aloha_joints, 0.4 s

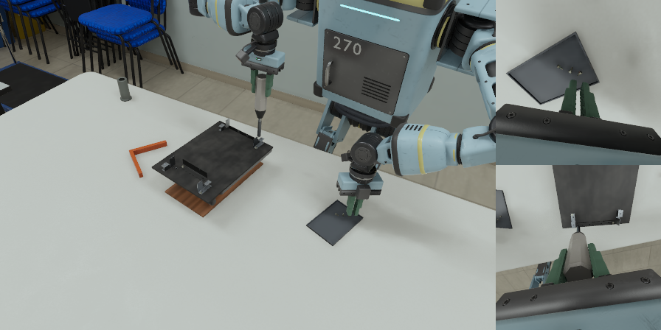R joints 100 47 -82 128 -89 96 71, 351 -178 284, -1 0 -100, 18 -98 0, 33. L joints 88 38 -114 113 -123 70 -52, 371 187 40, 10 9 -99, -66 75 0, 8. Torso joints 491. Base. Camera 1107 371 826, -59 -46 -67, -63 77 3
[1.544, 0.669, -1.996, 1.973, -2.155, 1.218, -0.912, 0.08, 1.737, 0.819, -1.423, 2.236, -1.549, 1.675, 1.236, 0.30, 0.491, 0.000, 0.000, 0.000]

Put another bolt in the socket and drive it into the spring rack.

[1.542, 0.669, -1.998, 1.972, -2.153, 1.207, -0.934, 0.12, 1.739, 0.818, -1.422, 2.236, -1.547, 1.677, 1.237, 0.01, 0.492, 0.000, 0.000, 0.000]
